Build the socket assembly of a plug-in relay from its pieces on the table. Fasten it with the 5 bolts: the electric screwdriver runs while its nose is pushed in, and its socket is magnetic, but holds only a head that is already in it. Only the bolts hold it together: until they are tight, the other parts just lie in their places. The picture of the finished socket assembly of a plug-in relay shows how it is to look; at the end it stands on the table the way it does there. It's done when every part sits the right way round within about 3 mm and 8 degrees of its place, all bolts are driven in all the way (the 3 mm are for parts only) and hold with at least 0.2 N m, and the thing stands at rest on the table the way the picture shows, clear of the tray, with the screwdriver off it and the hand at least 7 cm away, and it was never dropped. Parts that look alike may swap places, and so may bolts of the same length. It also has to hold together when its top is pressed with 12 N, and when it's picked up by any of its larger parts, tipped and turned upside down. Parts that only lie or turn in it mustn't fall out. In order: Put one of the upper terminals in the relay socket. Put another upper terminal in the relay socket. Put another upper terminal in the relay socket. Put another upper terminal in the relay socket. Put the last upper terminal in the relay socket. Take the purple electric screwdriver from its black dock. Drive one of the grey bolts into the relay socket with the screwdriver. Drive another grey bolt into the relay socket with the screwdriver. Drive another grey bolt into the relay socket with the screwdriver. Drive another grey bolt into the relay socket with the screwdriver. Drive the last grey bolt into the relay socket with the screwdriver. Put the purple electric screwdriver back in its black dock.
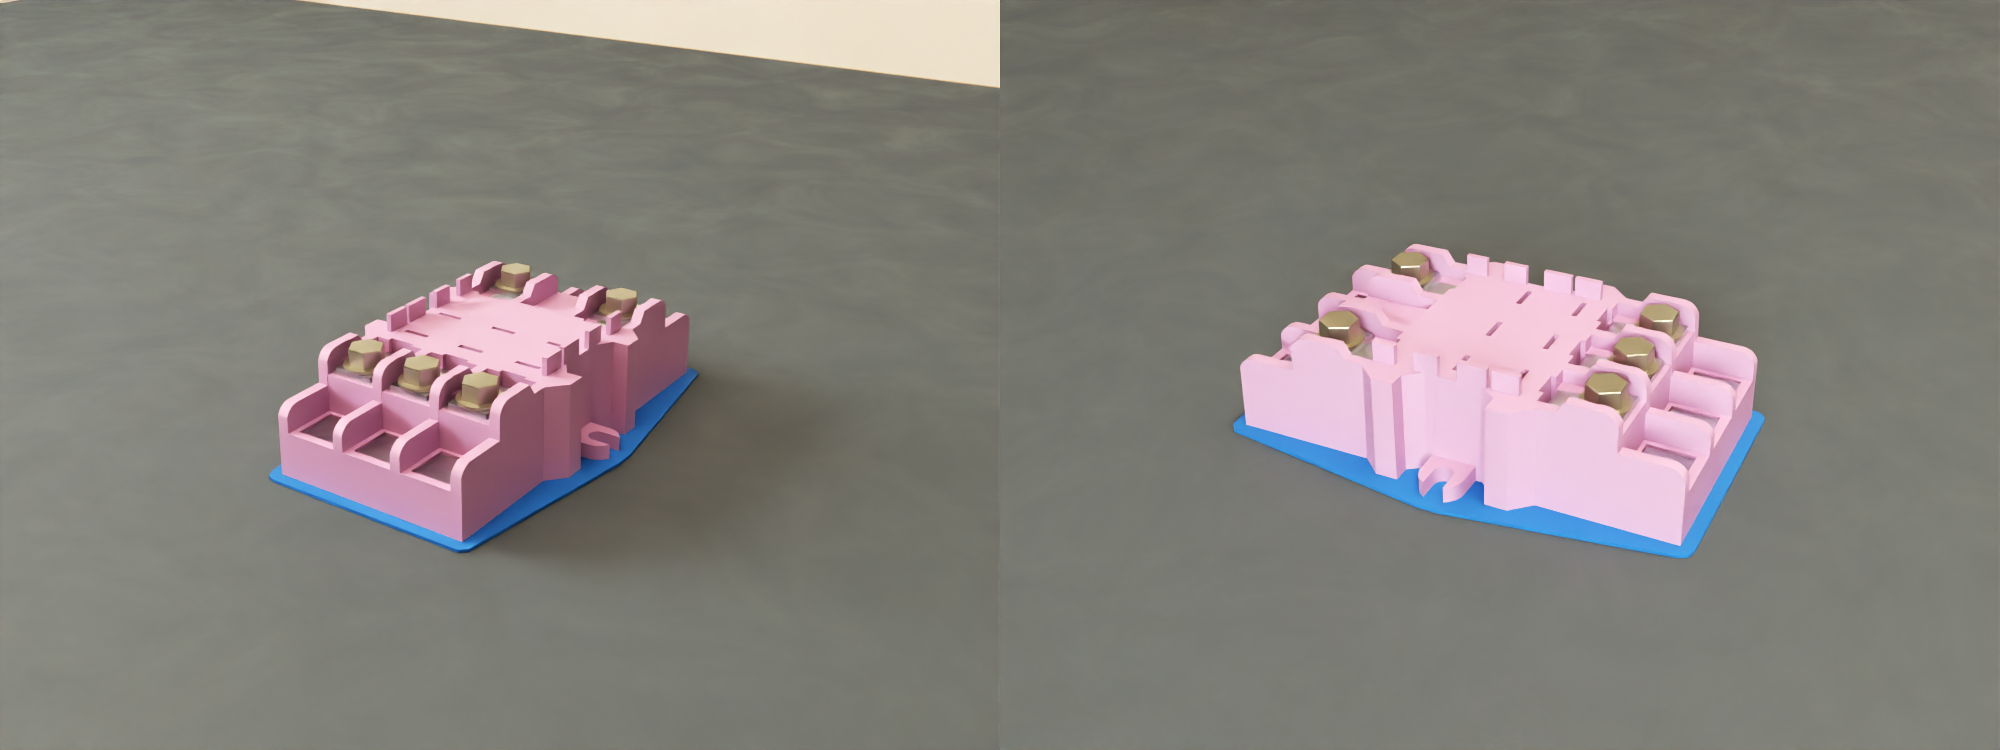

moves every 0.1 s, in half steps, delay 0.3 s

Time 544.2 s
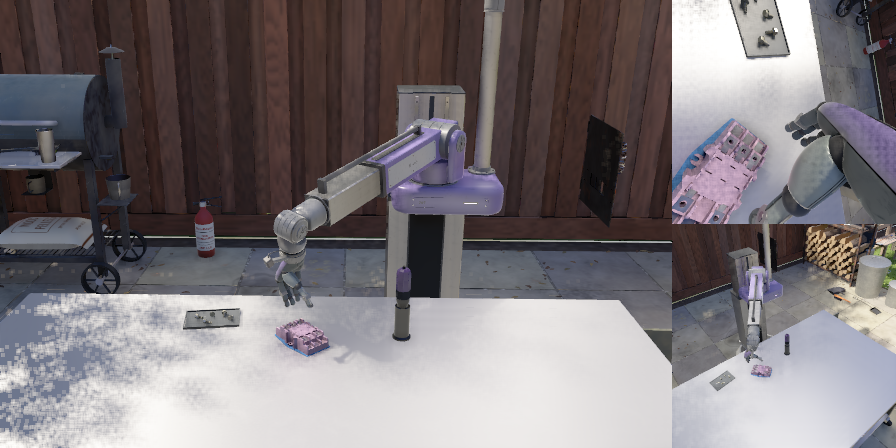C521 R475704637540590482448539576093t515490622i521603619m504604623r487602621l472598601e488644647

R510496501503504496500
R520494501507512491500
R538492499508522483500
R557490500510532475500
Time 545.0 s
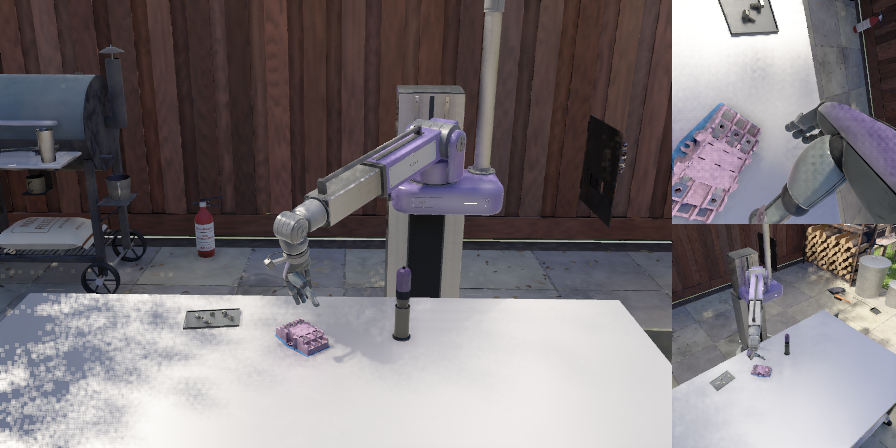C521 R483703637546586480464539585093t515490622i521603619m504605623r488605619l472601598e487644645

R580486507490552458500
R582484507491550452500
R584482506491546446500
R582484505492542444500
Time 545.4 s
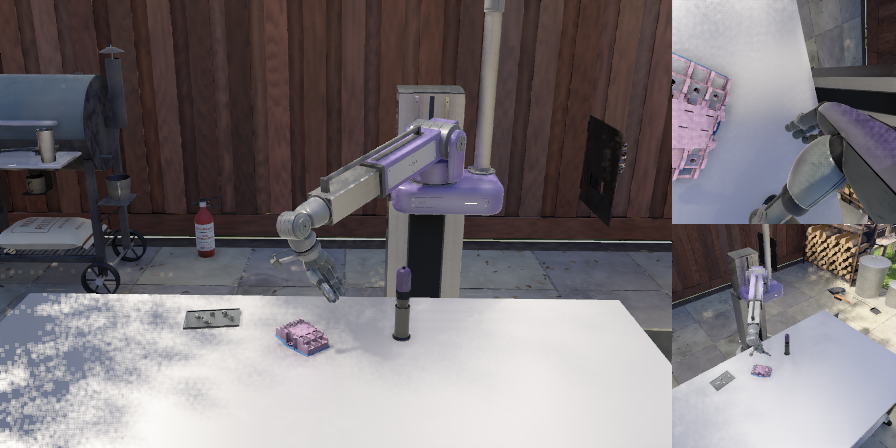C521 R499700637555573460503546589093t515490622i521603619m504605623r488605619l472601598e489645652

R581486501490538442500
R579488501488532442500
R576488503483528447500
R572488504480528455500
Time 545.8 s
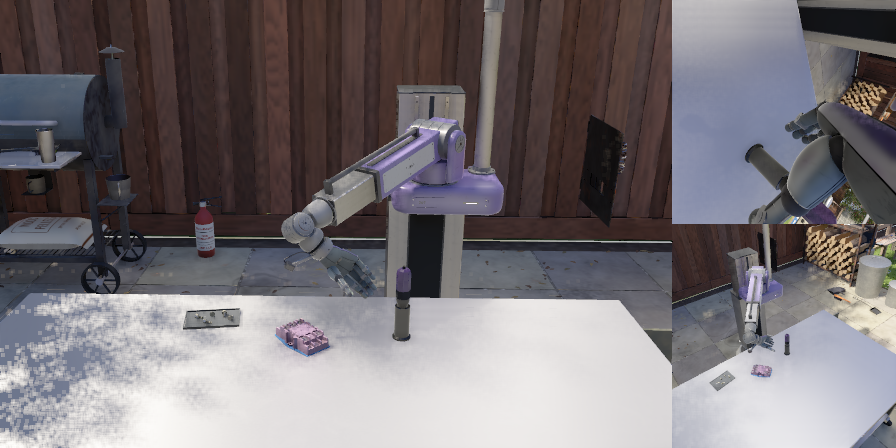C521 R516696637559551437546542578093t515490622i521603619m504605623r488605619l472601598e492651665

R560490504482524467500
R542492504485520478500
R522496503491512489500
hold
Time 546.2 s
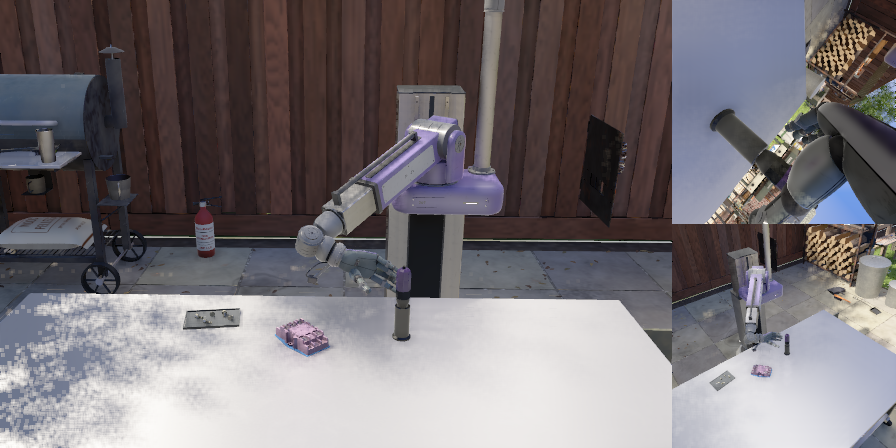C521 R531693636557523421574527561093t515490622i521603619m504605623r488605619l472601598e499663676

R500498500498500500500
hold
hold
R500500502
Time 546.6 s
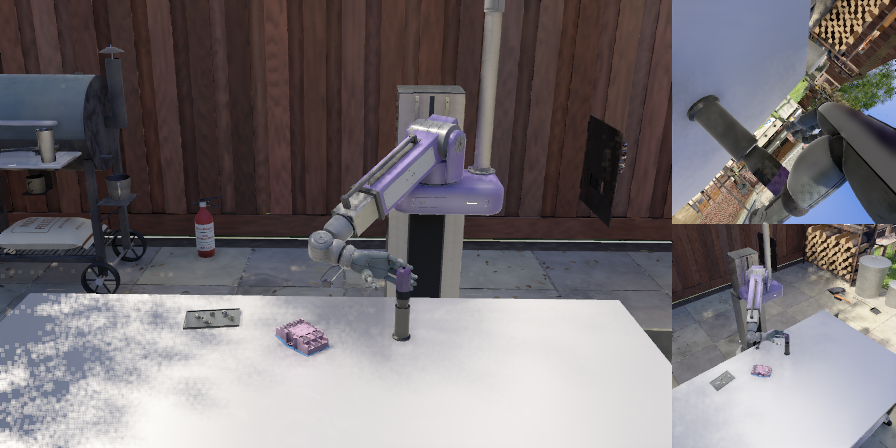C521 R537692636551512415582523552093t515490622i521603619m504605623r488605619l472601598e505667682

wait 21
R505498497
R512500486
R523500469
R533498450
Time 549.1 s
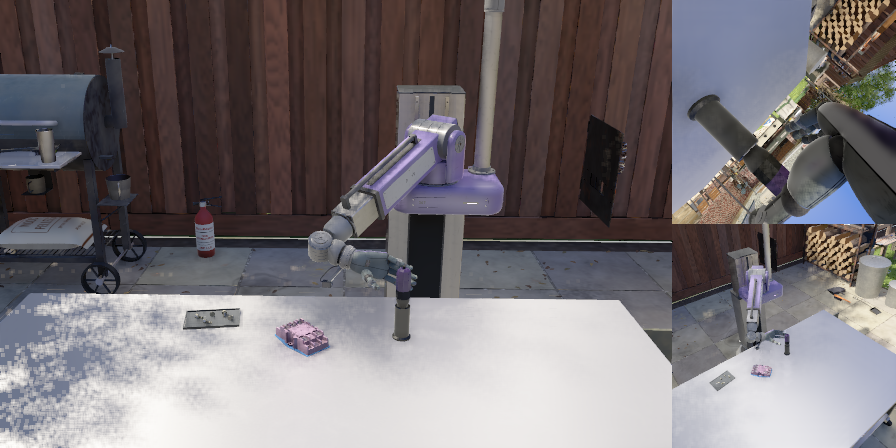C521 R537692636551512415582523552093t515490622i521603619m504605623r488605619l472601598e505667682

R539498437
R541500437
R536500444
R528500459
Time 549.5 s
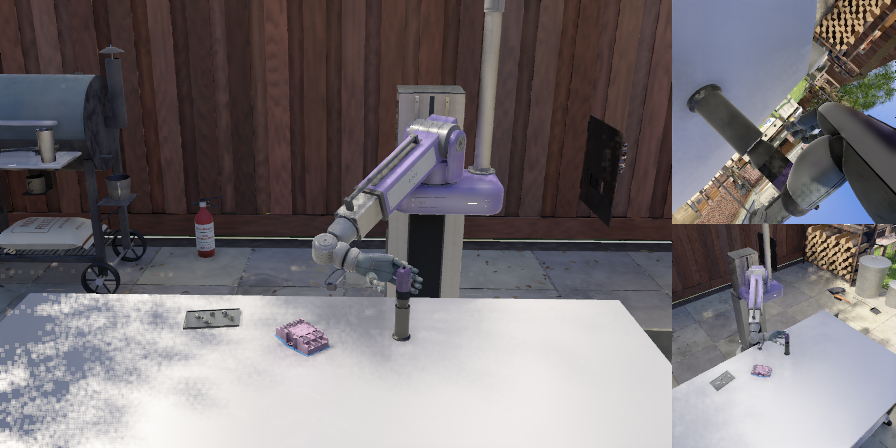C521 R541692630551512415582523552093t515490622i521603619m504605623r488605619l472601598e508667677

R518500474
R510500485
R505500491
hold
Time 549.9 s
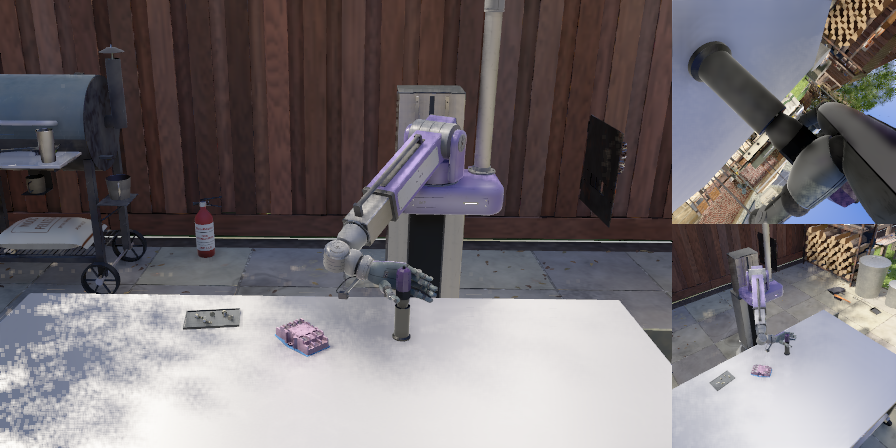C521 R548692619551512415582523553093t515490622i521603619m504605623r488605619l472601598e513667667

hold
hold
hold
hold
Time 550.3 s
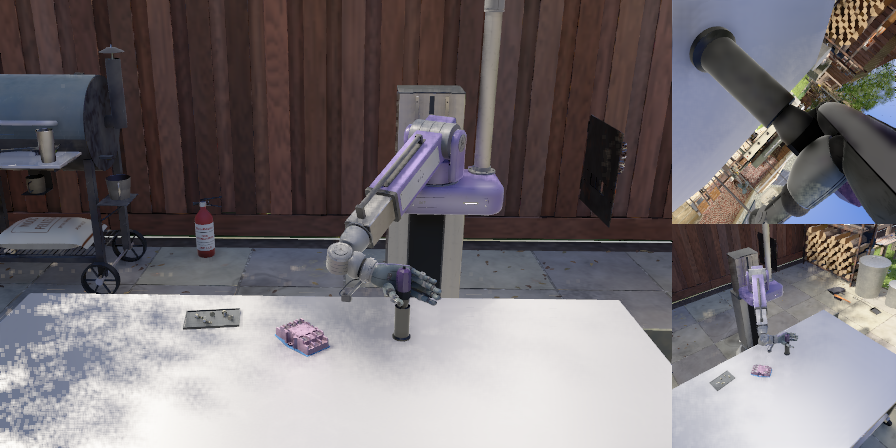C521 R550692617551512415582523552093t515490622i521603619m504605623r488605619l472601598e515668665

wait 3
Rt502505501i500491502m500497500
Rt508521502i501463501m501479501r500488503l500497502
Rt514547498i500439481m501444485r500460500l501479507
Rt516563485i498442460m502433462r503430474l506445498
Rt509552481i498466456m502449454r504436451l509435474
Rt504530484m501479470r504463454l508452460
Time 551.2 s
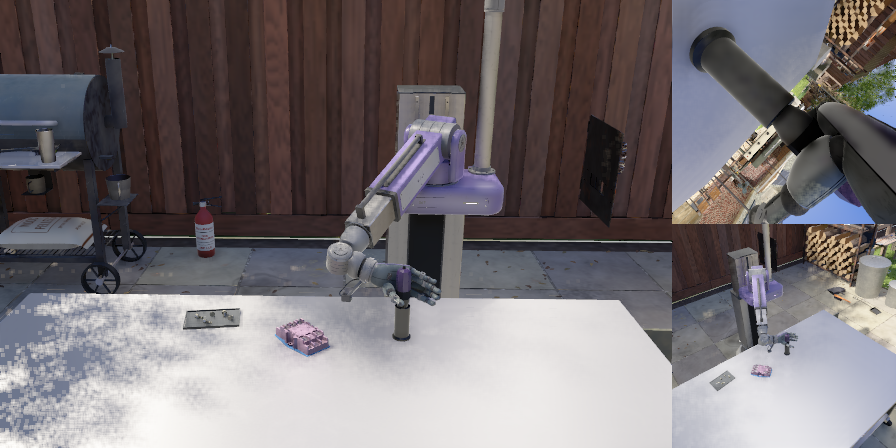C521 R550692617551512415582523552083t518496623i521590622m504599624r488603620l472601599e515668665

Rt502516489i499495486l505480467
Rt499513492i499496488m500499496l501496486
Rt497508493i500495487m500499495r500499495
Rt498511493i500495487m500498494r500499494l502497487
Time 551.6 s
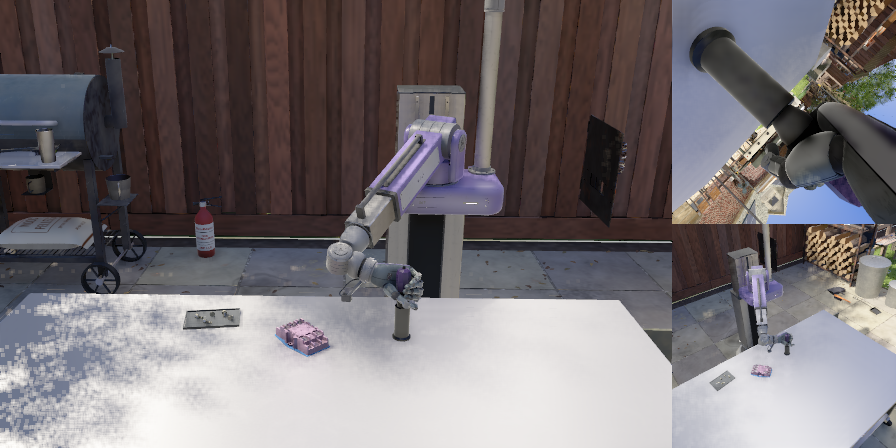C521 R550692617551512415582523552000t534553611i520537586m506531582r491528580l480533581e515668665

R500498502t498509493i500496486m500499493r500499493l503497486
Rt499511492i500496486m500499493r500499492l503498485
Ri500496486m500499492r500499492l503498484
R499496504i500496485r500499491l503499483
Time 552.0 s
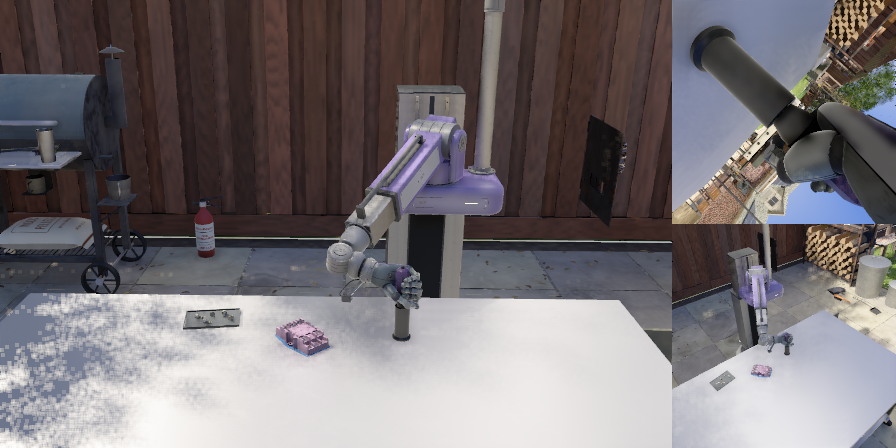C521 R550692616551512415582523552000t535560604i519535581m506530578r492527575l480531574e515668665

R497492504t498509494i500496485m500499492r500499490l503499482
R497490504i500496484r500499489l503499481
R497486504i500496483m500499492r500500488
R499482504i500496482r500500488l503499480
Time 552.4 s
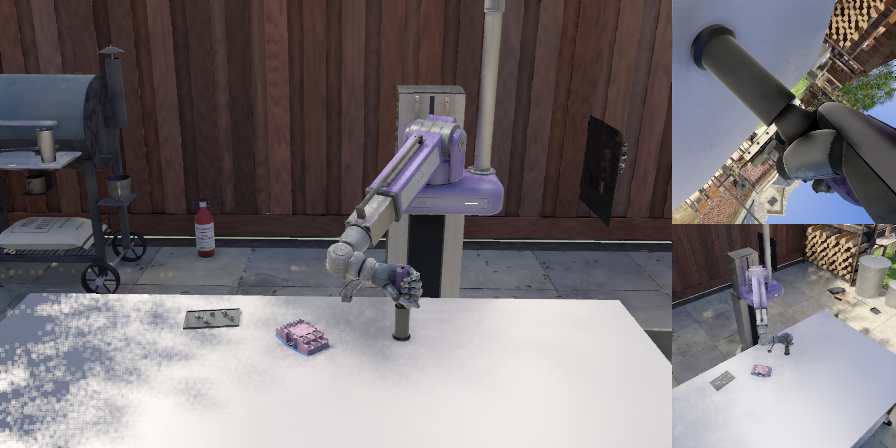C521 R550692616551511415582523553000t535564601i520535579m506529576r492526574l480530573e515668664

R500478502m500499492r500500487l503500479
R500476502t498509495i500496481m500499491r500500486l503500478
R500466502l503500479
R500450502i500496480r500501485l503500478
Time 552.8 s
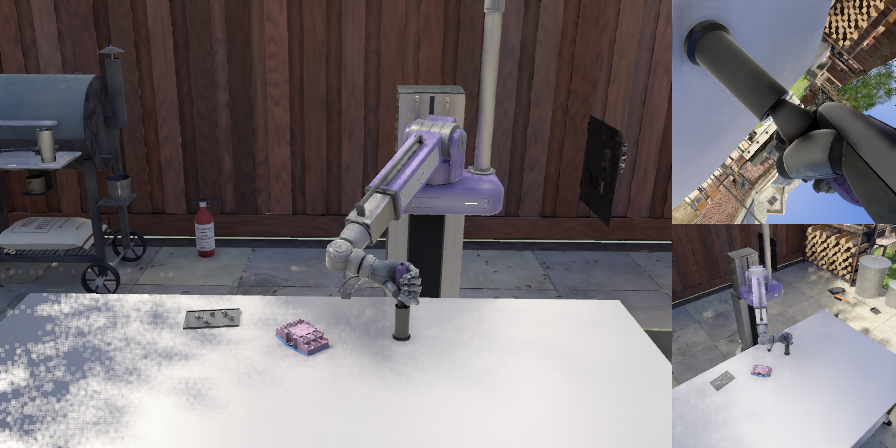C521 R549690617551511415582523552000t535565601i520534579m506529575r492526573l480530573e514666665

R500440502i500496479
R501436504t497509495r500501484
R501438504i499496478m500499491l503500477
R500438502i499496477r500501483
